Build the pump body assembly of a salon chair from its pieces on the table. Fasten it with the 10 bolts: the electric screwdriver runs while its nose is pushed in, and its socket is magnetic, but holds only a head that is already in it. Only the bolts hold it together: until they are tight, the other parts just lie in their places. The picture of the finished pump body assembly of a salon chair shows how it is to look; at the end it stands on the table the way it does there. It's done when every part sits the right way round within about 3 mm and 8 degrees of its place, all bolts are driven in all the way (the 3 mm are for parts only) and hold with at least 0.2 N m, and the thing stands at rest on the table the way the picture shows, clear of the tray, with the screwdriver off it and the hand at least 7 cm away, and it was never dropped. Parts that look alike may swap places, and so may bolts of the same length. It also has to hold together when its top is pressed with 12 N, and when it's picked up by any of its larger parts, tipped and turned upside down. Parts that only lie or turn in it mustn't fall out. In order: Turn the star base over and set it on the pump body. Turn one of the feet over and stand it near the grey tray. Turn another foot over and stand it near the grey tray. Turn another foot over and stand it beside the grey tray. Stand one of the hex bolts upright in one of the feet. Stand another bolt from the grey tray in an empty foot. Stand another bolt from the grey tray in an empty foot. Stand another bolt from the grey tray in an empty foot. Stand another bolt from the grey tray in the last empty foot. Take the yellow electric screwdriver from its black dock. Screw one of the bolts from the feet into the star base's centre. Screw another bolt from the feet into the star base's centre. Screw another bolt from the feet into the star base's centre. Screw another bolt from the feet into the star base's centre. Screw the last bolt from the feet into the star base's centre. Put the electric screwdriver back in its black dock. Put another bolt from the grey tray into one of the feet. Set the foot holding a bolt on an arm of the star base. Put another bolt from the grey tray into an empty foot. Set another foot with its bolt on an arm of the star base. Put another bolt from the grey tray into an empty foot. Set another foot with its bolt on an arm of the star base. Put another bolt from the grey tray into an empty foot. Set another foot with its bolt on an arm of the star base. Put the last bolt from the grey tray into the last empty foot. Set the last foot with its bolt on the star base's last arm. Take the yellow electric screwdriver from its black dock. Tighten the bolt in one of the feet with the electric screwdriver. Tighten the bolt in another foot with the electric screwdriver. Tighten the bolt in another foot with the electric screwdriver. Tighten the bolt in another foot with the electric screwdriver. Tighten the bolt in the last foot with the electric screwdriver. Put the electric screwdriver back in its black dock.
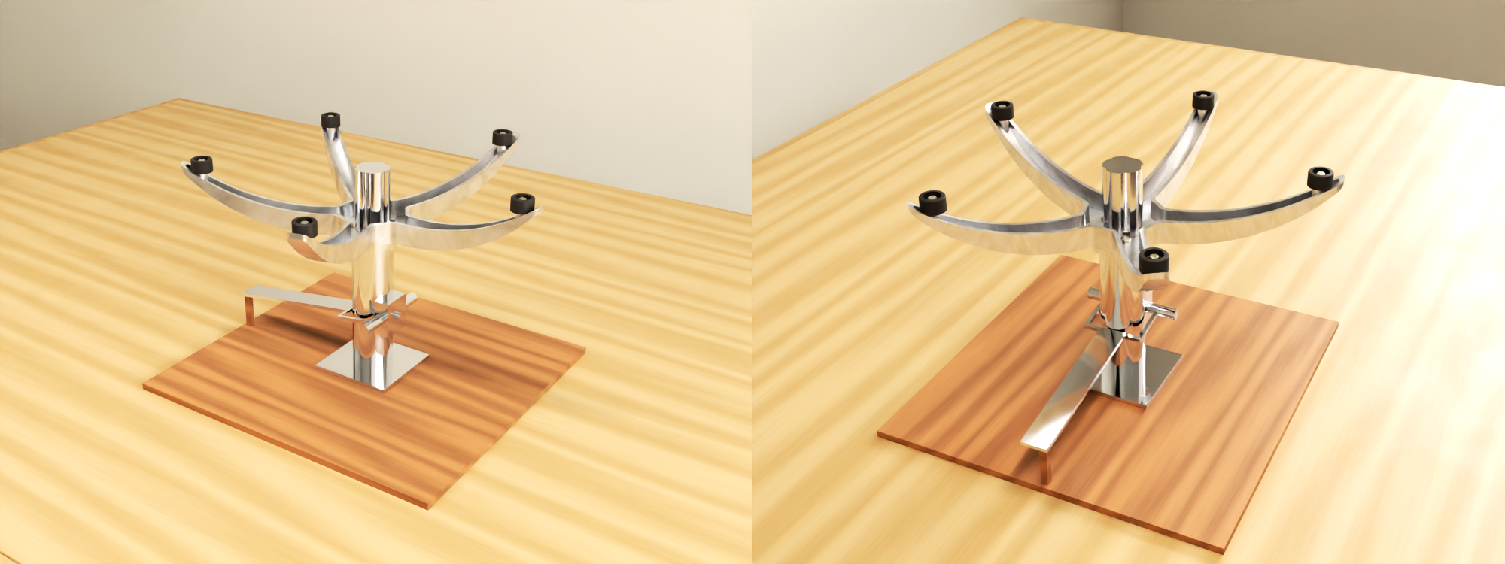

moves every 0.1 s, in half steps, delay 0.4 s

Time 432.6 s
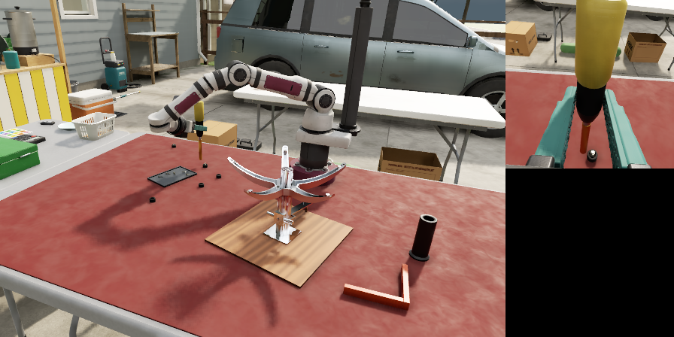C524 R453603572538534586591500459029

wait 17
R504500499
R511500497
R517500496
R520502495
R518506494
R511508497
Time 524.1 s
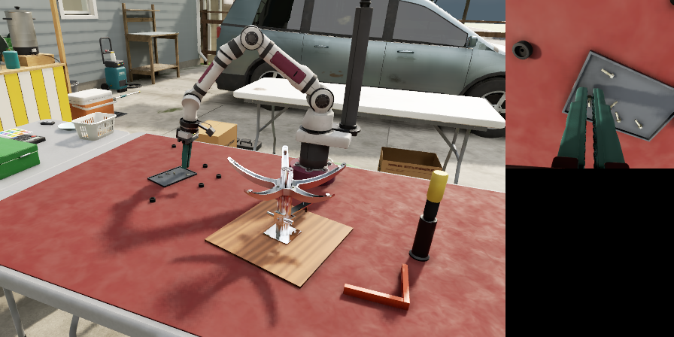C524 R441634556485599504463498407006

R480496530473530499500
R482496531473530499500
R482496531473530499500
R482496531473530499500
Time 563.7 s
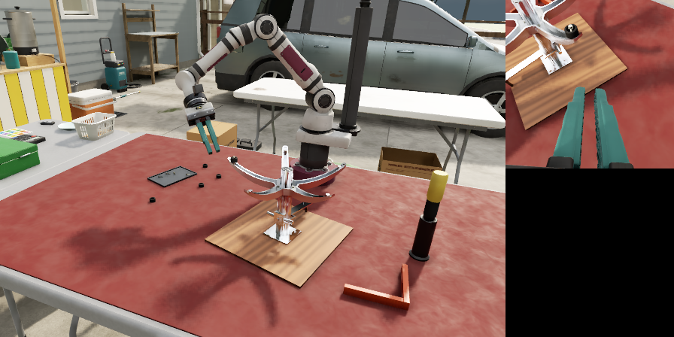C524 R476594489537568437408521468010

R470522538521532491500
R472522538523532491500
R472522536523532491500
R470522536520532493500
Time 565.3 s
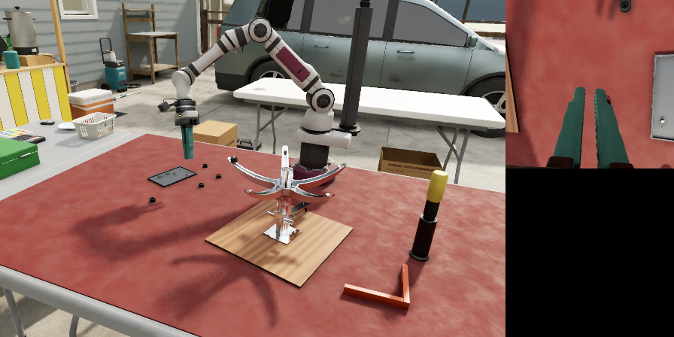C524 R452612519510594466438532571010

R470522536522534493500
R472522536521532491500
R469522540521532491500
R467524541521532491500
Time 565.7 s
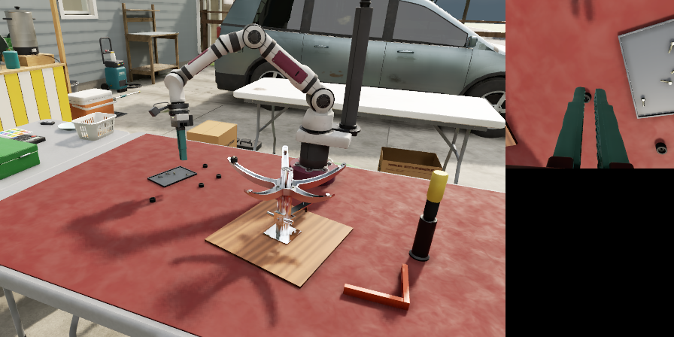C524 R446617527511597479458524588010

R464526545520532493500
R461532550518526494500
R463538548514520495500
R471542540509512498500
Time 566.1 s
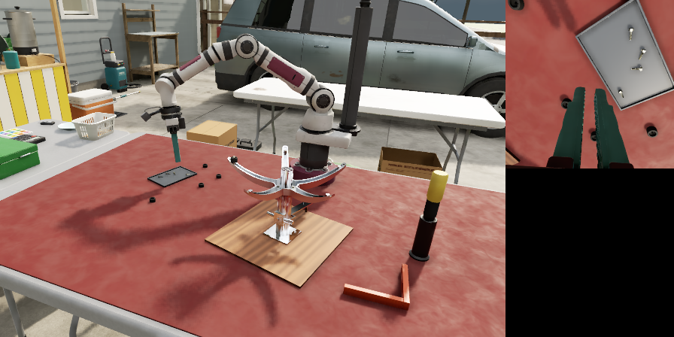C524 R439621534514599491481512597010

R481540526
R489534512502502500500
R495524503
hold
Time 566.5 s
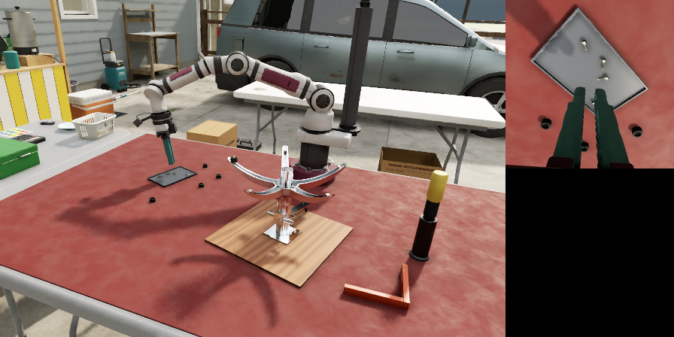C524 R433627543518598498498502600010

hold
hold
hold
hold
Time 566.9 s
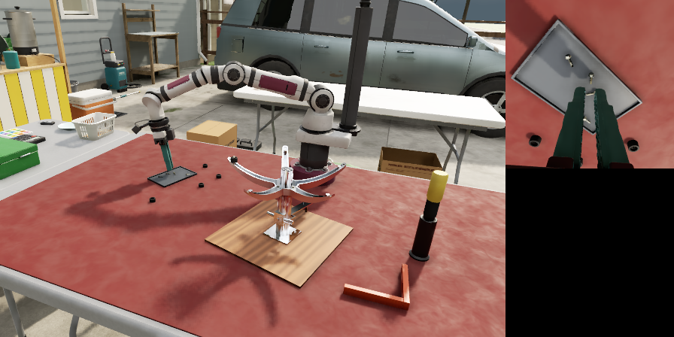C524 R430634546518598500501500600010

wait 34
R496504501
R489508501
R485514500
R487516501
R492518500
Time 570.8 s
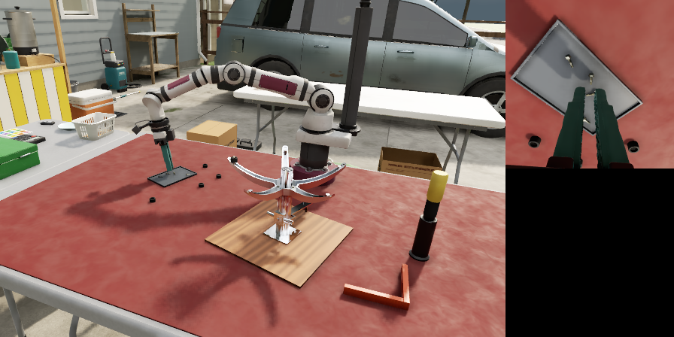C524 R430634546518598500500500600010

R496516501
R498512500
R498506500
hold
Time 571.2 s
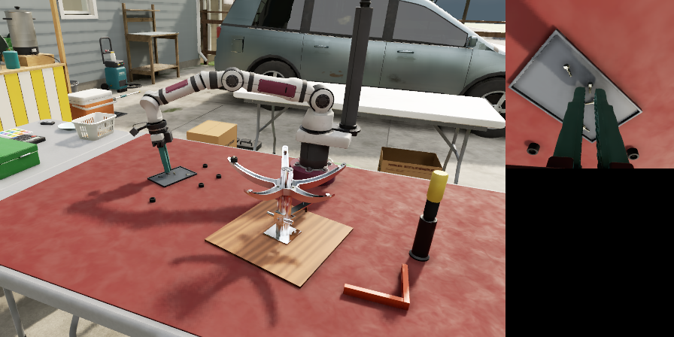C524 R428637546518598500500500600010

R500502500
hold
hold
R500502500500500500489
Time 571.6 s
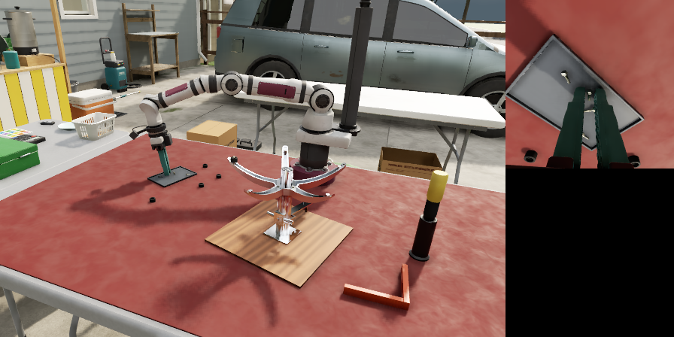C524 R427639546518598500500500600010

hold
hold
hold
R502502500
R504500499
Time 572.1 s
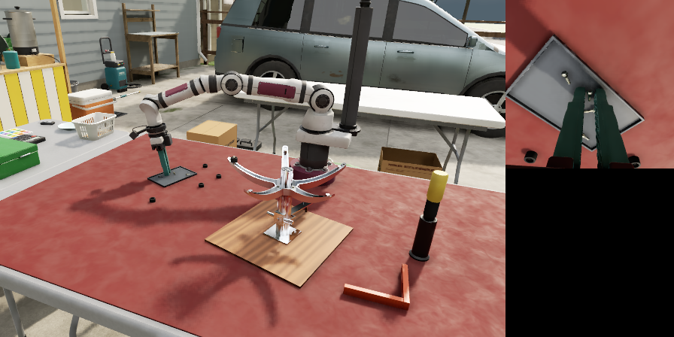C524 R427639546518598500501500600006

R508500500
R510500501
R510500501
R506500500
R504500499
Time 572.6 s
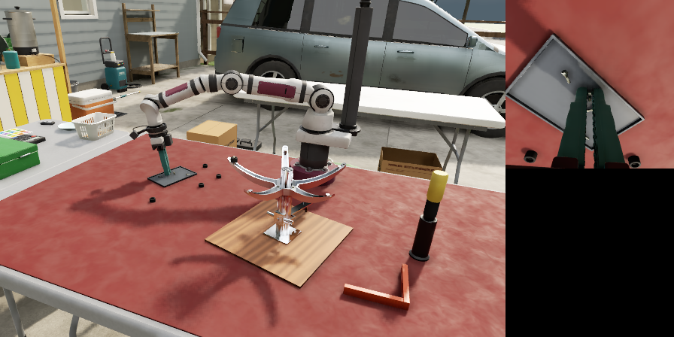C524 R428639546518598500501500600006

hold
R500502500
hold
R500502500500500500515
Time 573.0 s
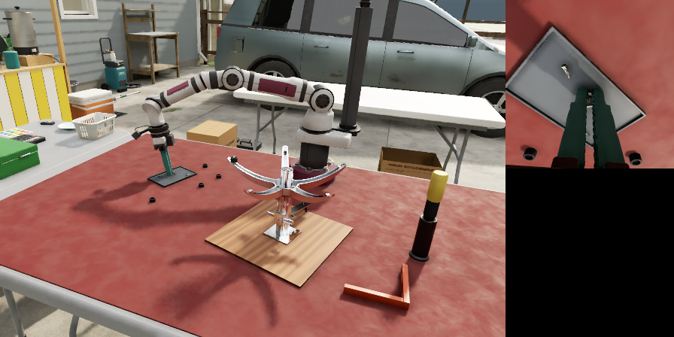C524 R429639546518598500501500600006

R500502500500500502504
hold
hold
hold
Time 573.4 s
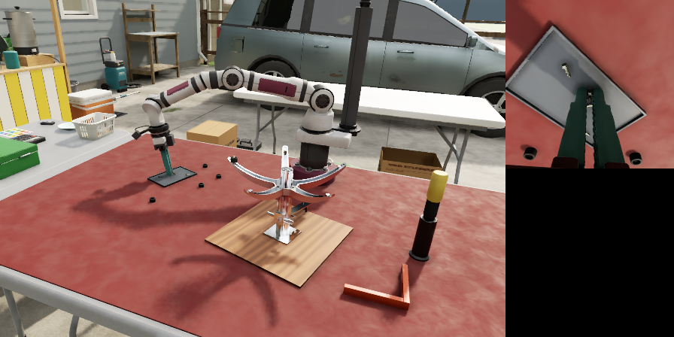C524 R429639546518598500501500600006

R496500501
R494500500
R492500500
R492500500
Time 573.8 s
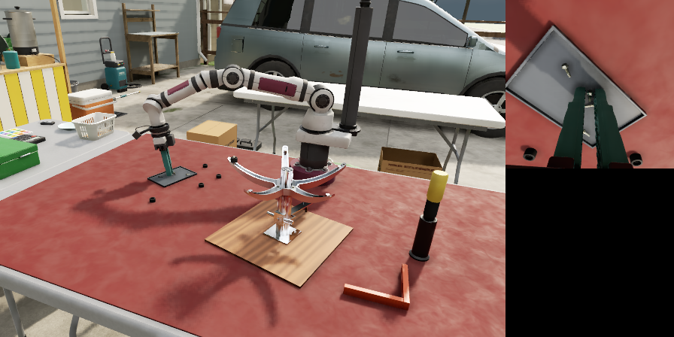C524 R429639546517599499501500600010

R492500500
hold
R498502500
hold
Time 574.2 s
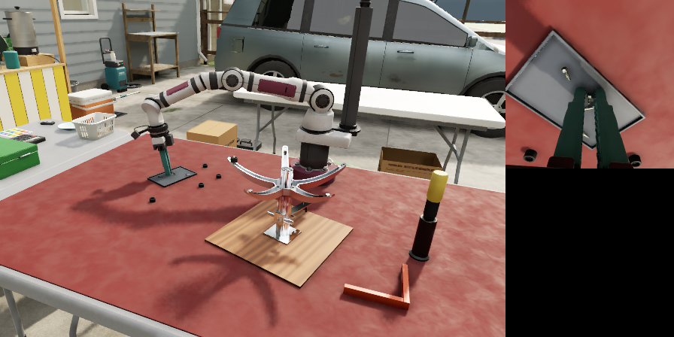C524 R428639546517599500500500600010

R500502500
R500504500
hold
R500504500500500500490
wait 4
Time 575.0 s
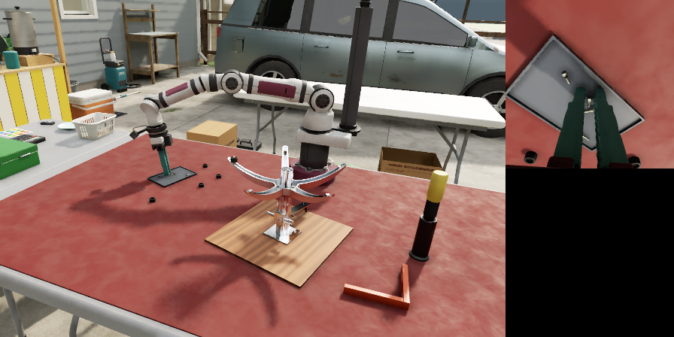C524 R427639546517599500501500600010

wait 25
R500498500
R500488500
R501476502500498502500
R507470506497494505500
R510470511491488512500
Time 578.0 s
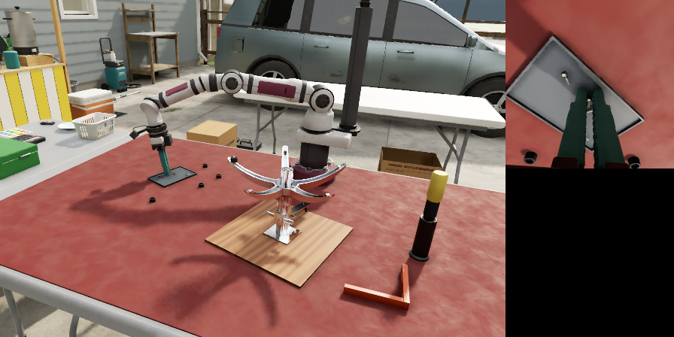C524 R427639546517599500501500600006

R513480514485482519500
R515486516482480522500
R515490514480480524500
R513492514479478526500
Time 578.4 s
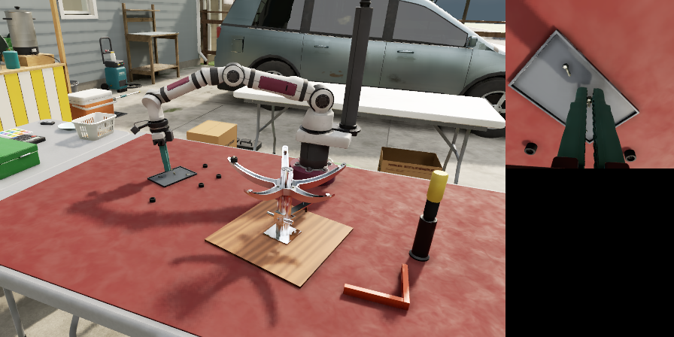C524 R428635547514599498498502600006

R513494514481478526500
R515494516481478526500
R515494516481478526500
R515494516479478526500
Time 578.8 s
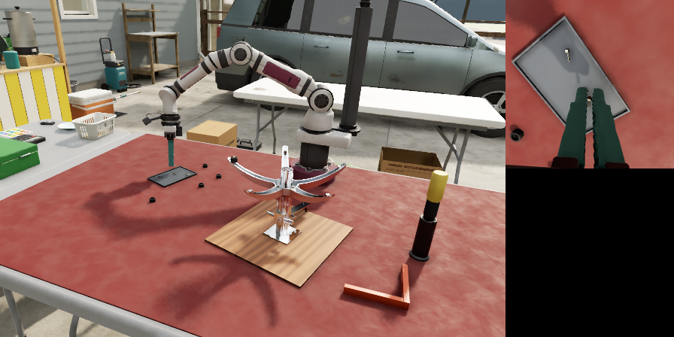C524 R431632550498599486482514597006

R515494514480478524500
R515494514479478526500
R515492514481476526500
R515492516481476526500
